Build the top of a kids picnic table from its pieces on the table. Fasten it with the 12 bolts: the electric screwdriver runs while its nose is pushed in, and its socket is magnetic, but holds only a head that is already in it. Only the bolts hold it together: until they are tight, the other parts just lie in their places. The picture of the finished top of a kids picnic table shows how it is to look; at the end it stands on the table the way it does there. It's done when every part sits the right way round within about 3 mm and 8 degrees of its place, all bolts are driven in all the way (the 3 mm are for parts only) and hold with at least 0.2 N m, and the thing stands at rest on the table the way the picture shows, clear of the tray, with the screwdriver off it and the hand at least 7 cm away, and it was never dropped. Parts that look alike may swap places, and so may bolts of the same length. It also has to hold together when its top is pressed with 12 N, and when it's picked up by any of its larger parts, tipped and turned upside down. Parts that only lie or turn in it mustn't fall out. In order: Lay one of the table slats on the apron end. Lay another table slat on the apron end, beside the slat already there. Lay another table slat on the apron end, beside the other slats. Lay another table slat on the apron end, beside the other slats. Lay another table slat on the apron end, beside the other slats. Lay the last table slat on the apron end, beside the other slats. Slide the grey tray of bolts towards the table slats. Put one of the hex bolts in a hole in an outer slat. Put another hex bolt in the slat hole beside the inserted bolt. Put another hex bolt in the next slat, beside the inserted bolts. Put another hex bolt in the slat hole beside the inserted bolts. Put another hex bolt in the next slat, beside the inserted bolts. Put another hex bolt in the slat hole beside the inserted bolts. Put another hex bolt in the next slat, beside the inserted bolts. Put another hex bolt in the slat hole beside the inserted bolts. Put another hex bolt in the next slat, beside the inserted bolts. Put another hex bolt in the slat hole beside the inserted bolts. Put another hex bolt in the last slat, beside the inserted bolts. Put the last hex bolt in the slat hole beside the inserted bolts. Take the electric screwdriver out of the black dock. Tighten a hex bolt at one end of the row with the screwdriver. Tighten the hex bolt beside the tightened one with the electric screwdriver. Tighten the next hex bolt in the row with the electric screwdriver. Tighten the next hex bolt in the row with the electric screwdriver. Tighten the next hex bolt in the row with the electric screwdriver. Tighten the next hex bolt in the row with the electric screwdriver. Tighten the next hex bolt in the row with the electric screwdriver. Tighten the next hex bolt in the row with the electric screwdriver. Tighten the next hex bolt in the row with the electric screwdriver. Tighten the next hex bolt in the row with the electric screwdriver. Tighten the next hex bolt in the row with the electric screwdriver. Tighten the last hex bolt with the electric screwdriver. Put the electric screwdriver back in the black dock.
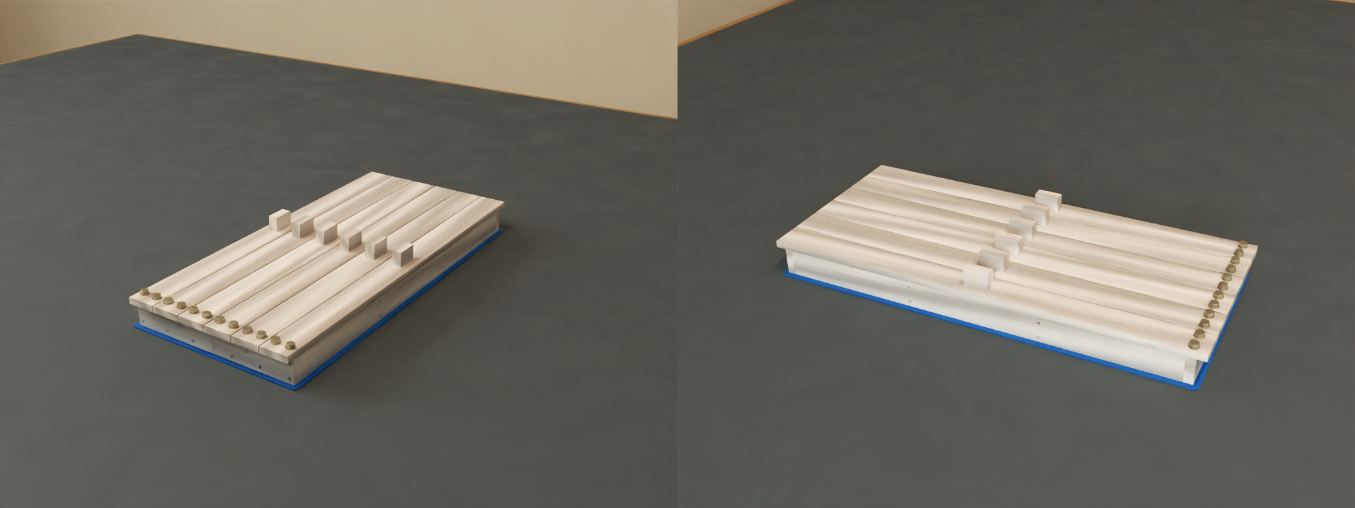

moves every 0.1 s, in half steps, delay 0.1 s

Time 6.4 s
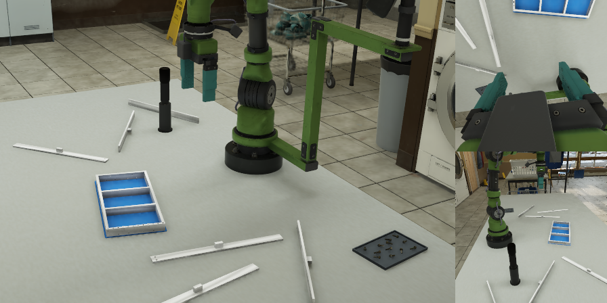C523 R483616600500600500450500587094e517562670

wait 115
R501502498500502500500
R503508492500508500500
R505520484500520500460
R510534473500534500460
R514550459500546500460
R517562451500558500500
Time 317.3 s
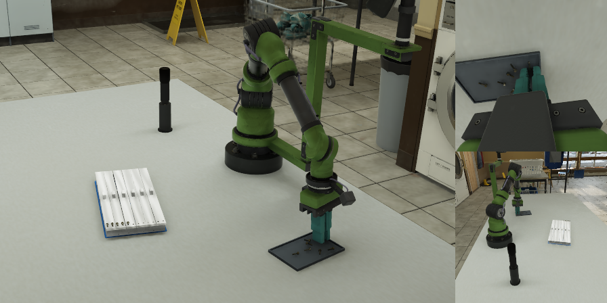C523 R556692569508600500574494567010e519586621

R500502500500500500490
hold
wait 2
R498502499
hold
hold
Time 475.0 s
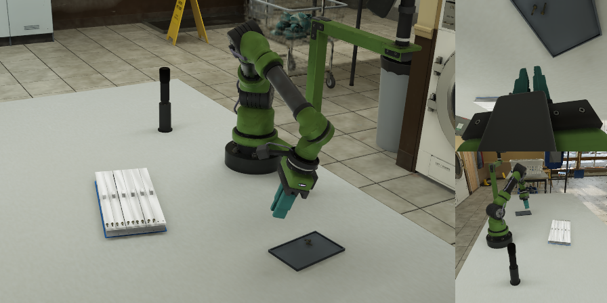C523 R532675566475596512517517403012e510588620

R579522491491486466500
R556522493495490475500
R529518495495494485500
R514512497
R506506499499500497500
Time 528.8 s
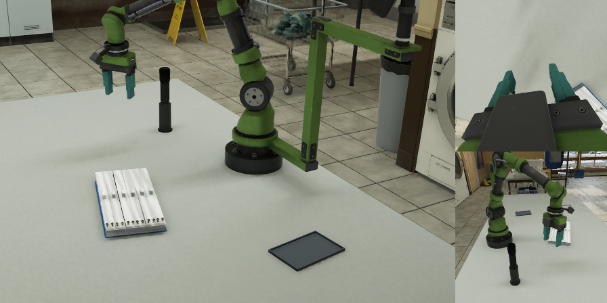C523 R422652704503600509590501455062e491568685

R511496543500538493500
R510496540502536494500
R510498537502536494500
R510498540501536491500
R510498540501536491500
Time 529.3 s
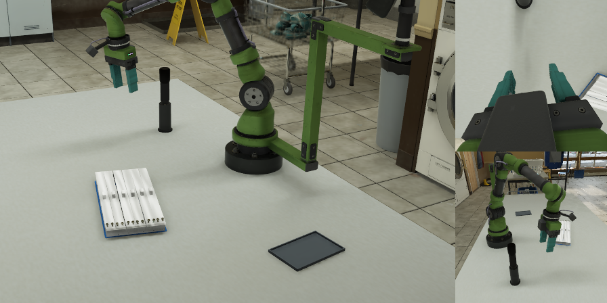C523 R425651715513599506567496426062e487570688

R510496537503534492500
R508496536504532493500
R508496536504532493500
R510496537504534493500
R511498535505532492500e485514519
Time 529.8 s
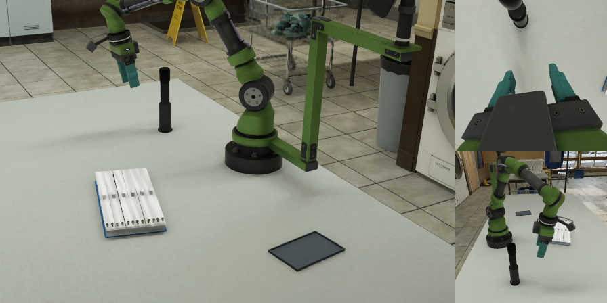C523 R427650726522598503539494408062e482574691

R512498534505532492500
R513500535505532492500
R516500534505530492500
R518502531504528493500
R522504526506522494500
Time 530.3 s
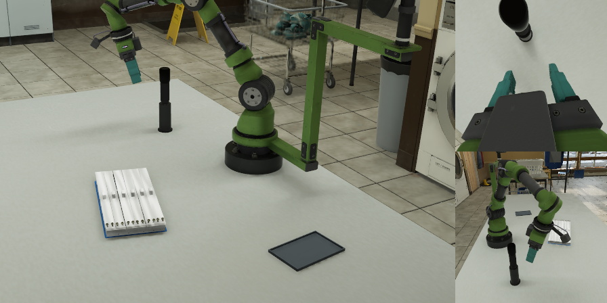C523 R431650734529596500512497401062e478577694

R526508519506518494500
R522508510
R517506504
R509504501500502500500
hold
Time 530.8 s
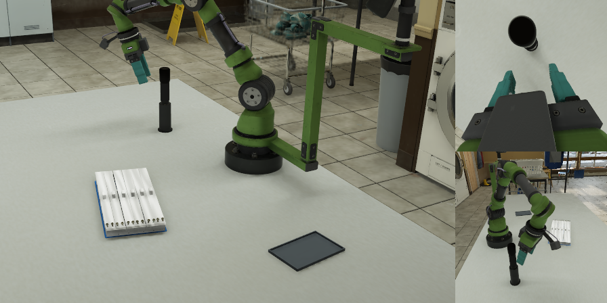C523 R437651739533595499498500400062e479576695

hold
hold
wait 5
R502500501500498500488
R509502501
R518506497500500500500
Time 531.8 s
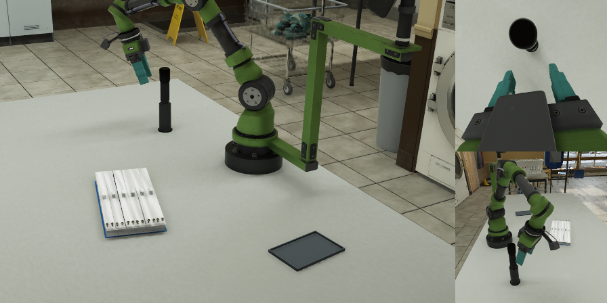C523 R437652739533595499499500400062e479576695

R533510497
R544514498
R550514496
R547510497
R540506497
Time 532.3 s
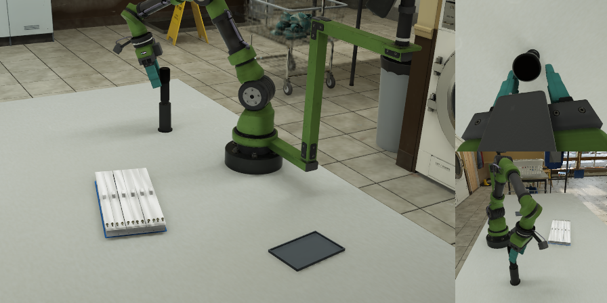C523 R448655738532595499498500400050e485572694

R533504497
R523502501
R514502500
R507500500
hold
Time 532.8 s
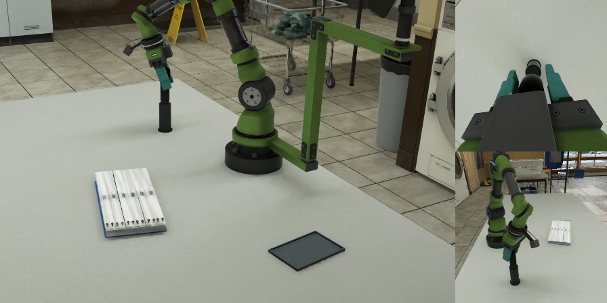C523 R455656738532595499498500400050e490569692

hold
R500500500500500500460
R500500500500500500460
R500500500500500500460
hold
R500500500500500500462
hold
